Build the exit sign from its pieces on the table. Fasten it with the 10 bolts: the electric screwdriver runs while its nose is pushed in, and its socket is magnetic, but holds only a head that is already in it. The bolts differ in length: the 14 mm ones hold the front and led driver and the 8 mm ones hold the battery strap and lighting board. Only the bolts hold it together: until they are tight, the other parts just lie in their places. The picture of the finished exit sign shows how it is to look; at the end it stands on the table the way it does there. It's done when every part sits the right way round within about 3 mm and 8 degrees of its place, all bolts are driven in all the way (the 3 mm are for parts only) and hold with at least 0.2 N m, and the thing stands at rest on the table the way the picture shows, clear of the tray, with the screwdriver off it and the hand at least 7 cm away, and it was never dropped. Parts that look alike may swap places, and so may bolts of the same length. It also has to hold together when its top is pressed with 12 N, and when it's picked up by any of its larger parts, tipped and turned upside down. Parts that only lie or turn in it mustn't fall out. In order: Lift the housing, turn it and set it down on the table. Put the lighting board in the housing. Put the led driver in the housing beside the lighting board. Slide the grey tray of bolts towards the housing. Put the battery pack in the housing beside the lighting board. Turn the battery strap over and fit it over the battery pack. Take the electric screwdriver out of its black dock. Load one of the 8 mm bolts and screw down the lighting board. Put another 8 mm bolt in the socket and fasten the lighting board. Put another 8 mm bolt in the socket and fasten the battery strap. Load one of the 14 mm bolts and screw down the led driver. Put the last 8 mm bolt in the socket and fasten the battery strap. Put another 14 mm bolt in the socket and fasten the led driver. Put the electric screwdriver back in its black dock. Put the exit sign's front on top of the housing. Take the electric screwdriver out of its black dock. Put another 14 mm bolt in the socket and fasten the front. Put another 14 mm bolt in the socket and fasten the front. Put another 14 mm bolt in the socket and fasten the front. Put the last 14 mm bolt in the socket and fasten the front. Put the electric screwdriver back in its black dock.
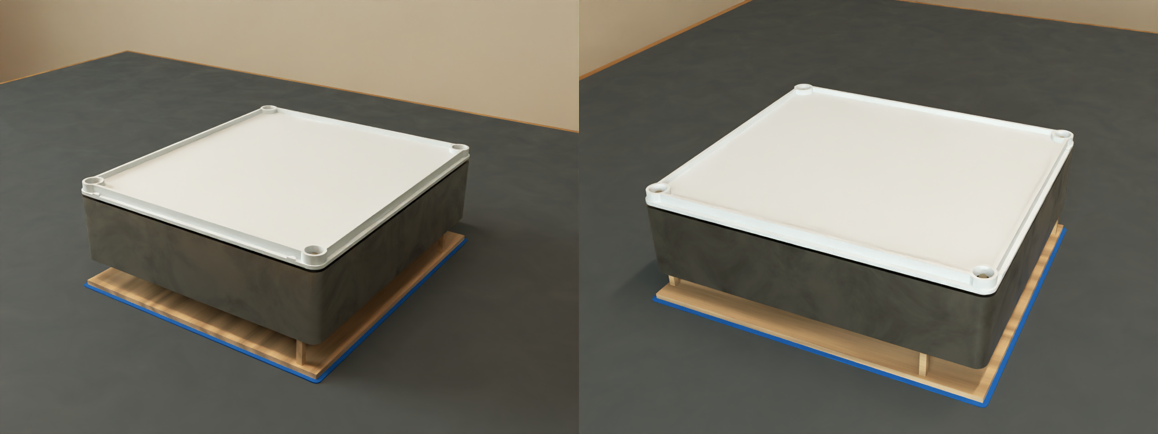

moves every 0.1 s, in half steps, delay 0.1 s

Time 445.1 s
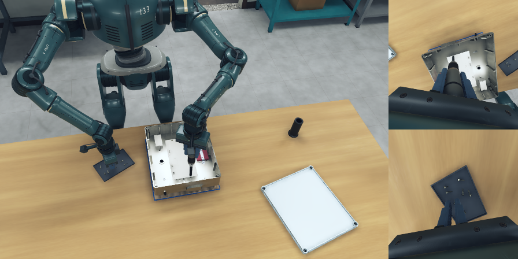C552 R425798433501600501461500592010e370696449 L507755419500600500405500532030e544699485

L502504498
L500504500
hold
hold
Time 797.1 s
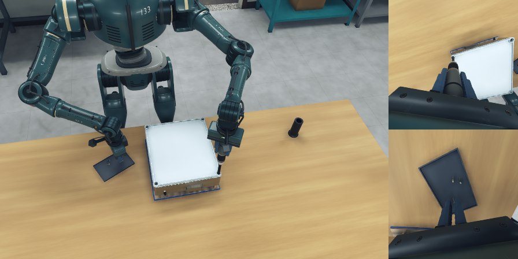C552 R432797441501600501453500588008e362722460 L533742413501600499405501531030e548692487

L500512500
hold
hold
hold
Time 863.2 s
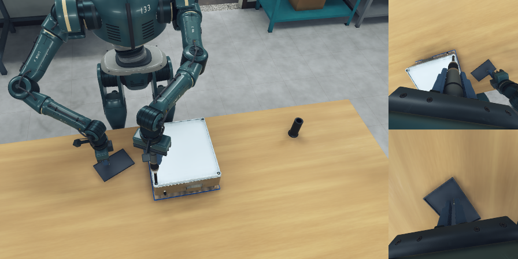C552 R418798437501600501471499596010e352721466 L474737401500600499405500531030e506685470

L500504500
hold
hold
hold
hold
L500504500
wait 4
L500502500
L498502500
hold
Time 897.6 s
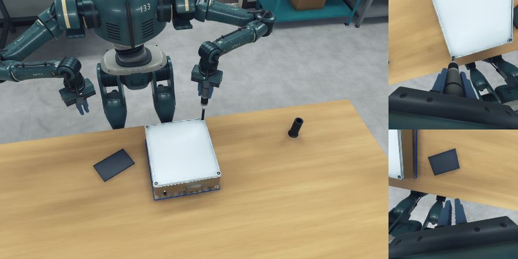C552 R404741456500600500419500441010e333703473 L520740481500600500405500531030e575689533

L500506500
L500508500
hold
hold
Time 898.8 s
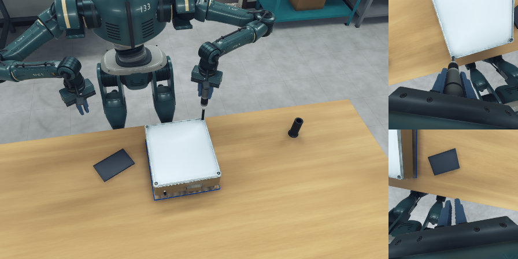C552 R404742456500600500419500441010e333704473 L520741481500600500405500531030e575689533

L500508500
hold
hold
hold
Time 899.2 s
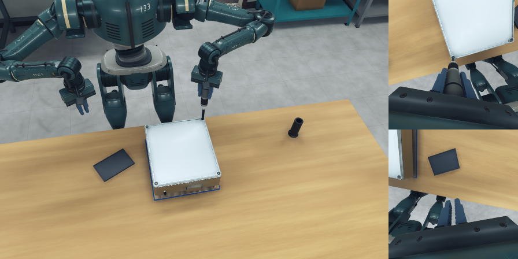C552 R404742456500600500419500441010e333704473 L520742481500600500405500531030e575689533

L500508500
hold
hold
L500508500
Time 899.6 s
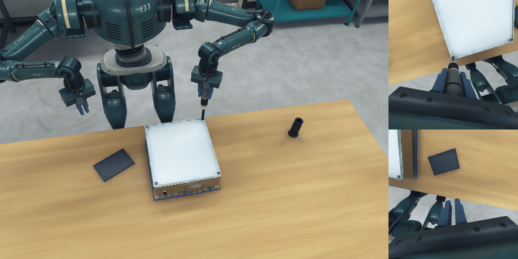C552 R404742456500600500419500441010e333704473 L520742481500600500405500531030e575689533

hold
hold
L500508500
hold
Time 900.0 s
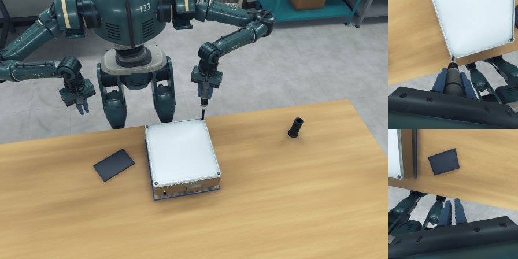C552 R404742456500600500419500441010e333704473 L520742481500600500405500531030e575689533

L500508498
hold
L500508500
L500508500
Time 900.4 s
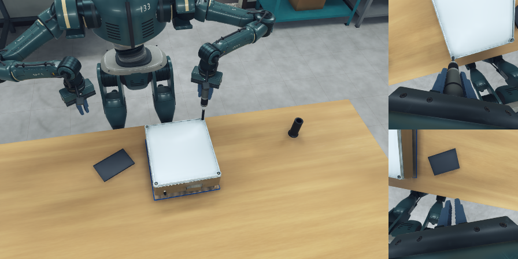C552 R404742456500600500419500441010e333704473 L520742481500600500405500531030e575689533

hold
hold
L500508500
hold
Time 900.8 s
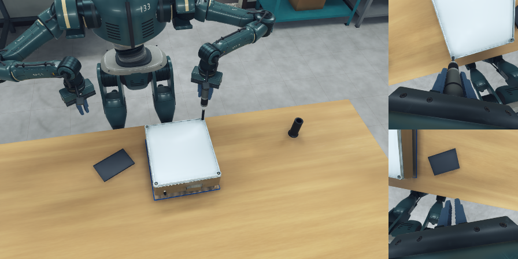C552 R404742456500600500419500441010e333704473 L520742481500600500405500531030e575689533

L500508500
hold
hold
L500508500
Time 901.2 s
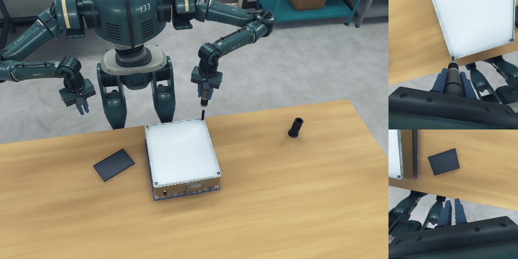C552 R404742456500600500419500441010e333704473 L520742481500600500405500531030e575689533

hold
hold
L500508498
hold
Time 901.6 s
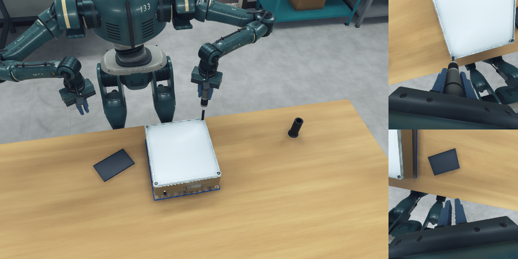C552 R404742456500600500419500441010e333704473 L520743481500600500405500530030e575689533

hold
L500508500
Le485586509
hold
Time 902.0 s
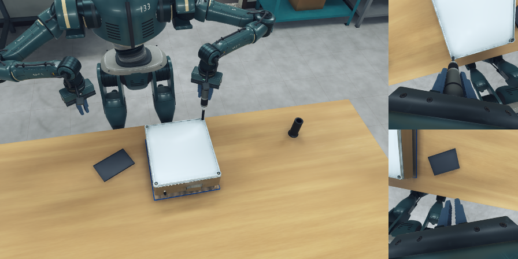C552 R404742456500600500419500441010e333704473 L520742481500600500405500531030e575689533

hold
hold
hold
hold
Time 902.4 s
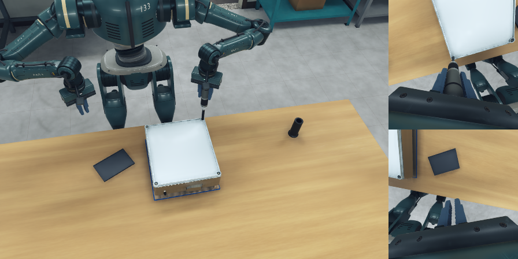C552 R404742456500600500419500441010e333703473 L520743481500600500405500531030e573700533

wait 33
L500498500
L502484500
L514474499
L534468501
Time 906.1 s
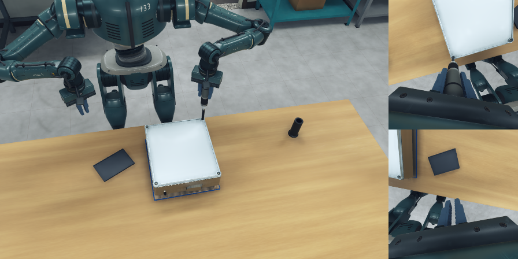C552 R404742456500600500419500441010e332703473 L520741481499600500405499531030e573700533

L560472504
L580486503
R500500500 L594494503
L598494505
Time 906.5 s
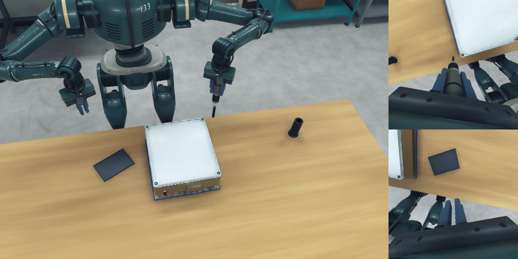C552 R404742456500600500419500441010e332703473 L534736482499600499405499531030e576693542

L598494505498500498500
L600496505
L598496505
L596496503
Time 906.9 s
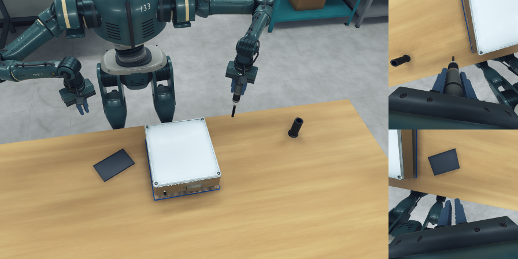C552 R404742456500600500419500441010e332703473 L555736483500600499405500531030e576683555

L594496501
L594494503
L594494503
L594492503
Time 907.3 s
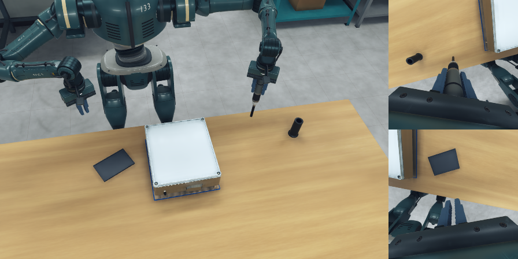C552 R404742456500600500419500441010e332703473 L575735483500600499405500531030e576680559

L594494503
L594494503
L596494503
L598494503
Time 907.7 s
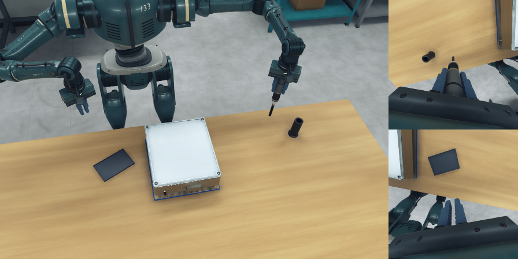C552 R404742456500600500419500441010e332703473 L593734484500600499405500531030e576681558

L600494503
L598494503498500498500
L594498503
L588502502
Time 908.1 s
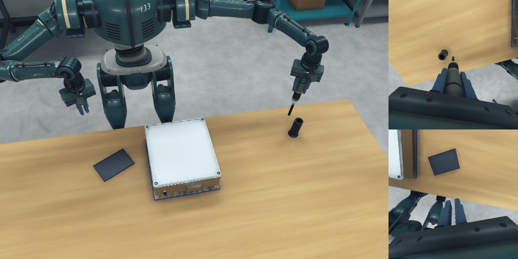C552 R404742456500600500419500441010e332703473 L614733485500600499405500531030e577686550

L564514502
L536528499
L514524499
L504510500
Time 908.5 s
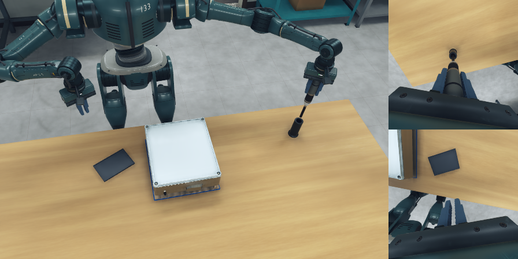C552 R404742456500600500419500441010e332703473 L628737485500600499405501531030e576690540

L500500500
hold
hold
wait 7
L498506498
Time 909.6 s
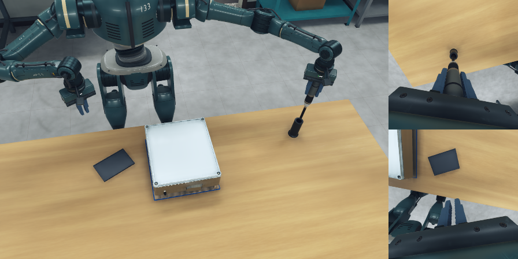C552 R404742456500600500419500441010e332703473 L629738485501600499405501531030e576691539

L496516498502498502500
L496530498e498504496
L498542496
L502550498
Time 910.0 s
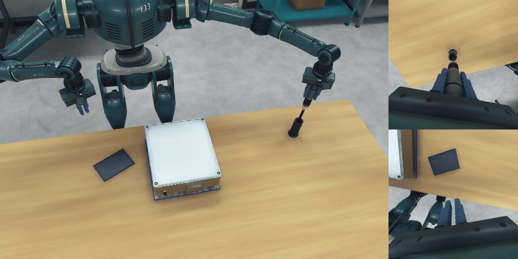C552 R404742456500600500419500441010e332703473 L628743485500600500405500531030e576692538

L502556498
L502556500
L500556500
L498550502
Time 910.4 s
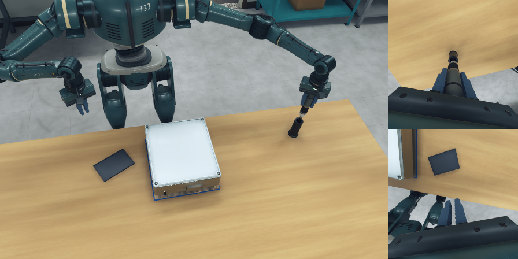C552 R404742456500600500419500441010e332703473 L628754484500600499405500531030e575695537

L498542502
L500528504
L500518502
L498512502
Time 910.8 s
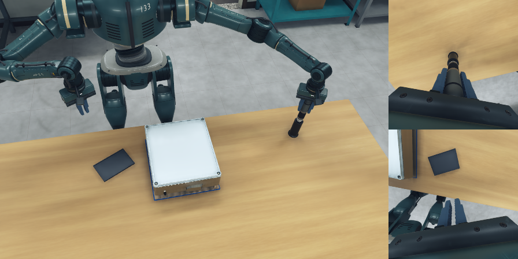C552 R404742456500600500419500441010e332703473 L628764485500600499405500531030e574699536

L498512500
L498508500
hold
hold
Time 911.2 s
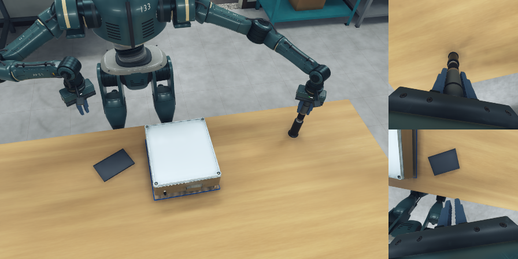C552 R404742456500600500419500441010e332703473 L628766485500600499405501531030e574700536

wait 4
L498502500500500502515
hold
hold
hold
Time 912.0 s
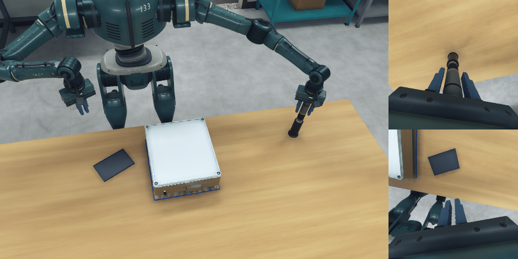C552 R404742456500600500419500441010e332703473 L628766485500600499405500531045e573700535

L500498502500500500506
L500486500
L500470500500500500504
L500452500
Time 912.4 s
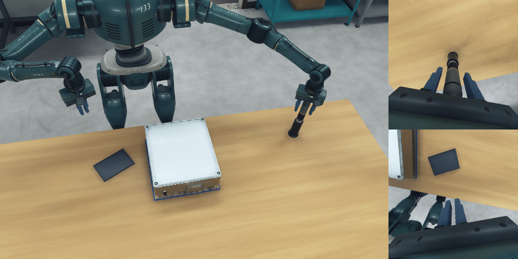C552 R404742456500600500419500441010e332703473 L628765485500600499405500531051e574700536

L500438502
L498422502
L494412499
L468430497
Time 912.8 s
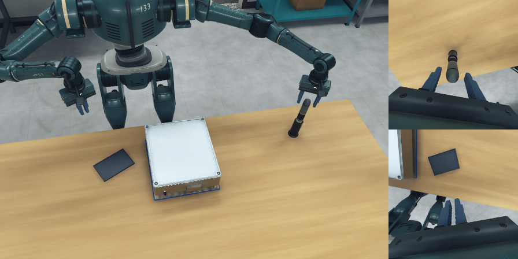C552 R404742456500600500419500441010e332703473 L628750485500600499405500531055e575695539

L432462496500498500503
L408488495
L400498495502498502500
L396502492
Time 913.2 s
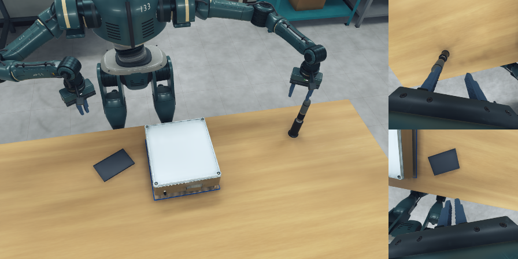C552 R404742456500600500419500441010e333703473 L614742484501600499405501530058e576689549

L398502494500498502500
L398500496
L398500496500496502505
L398500492
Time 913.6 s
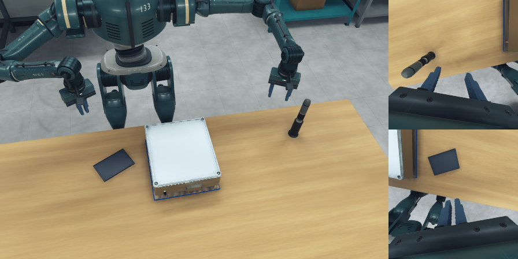C552 R404742456500600500419500441010e333703473 L592742483501600499404501529059e576683556

L400502493500498502497
L400502493500498502500
L398504492
L396502492500498502500
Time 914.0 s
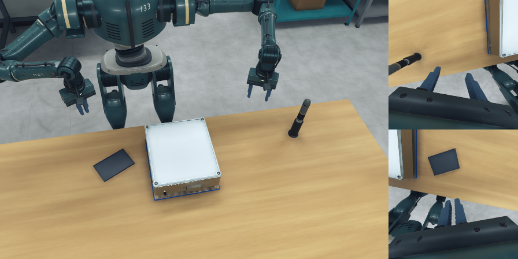C552 R404742456500600500419500441010e333703473 L571742482500600499404501526060e576682557

L396502492
L398500492500498502500e501530464
L398500490
L398498492500498500500
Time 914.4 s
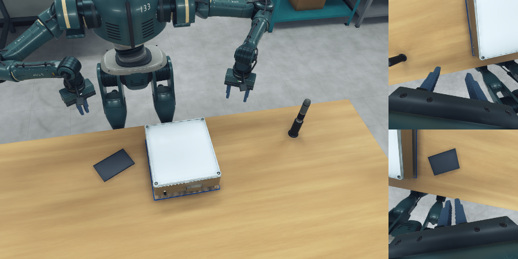C552 R404742456500600500419500441010e333703473 L549743480500600499403500525060e576687552

L398500496502498500500
L398500496
L396500494500498502500
L402498493500496502500
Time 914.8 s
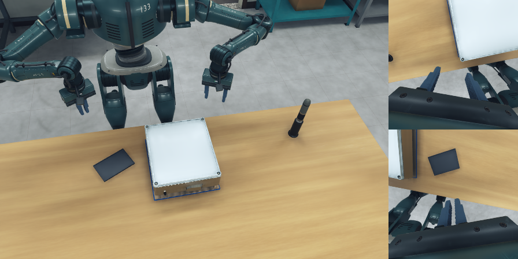C552 R404742456500600500419500441010e333704473 L527742479500600499403500524060e575697540

L412498492e473532421
L432498494e480510438
L458498498
L480500500
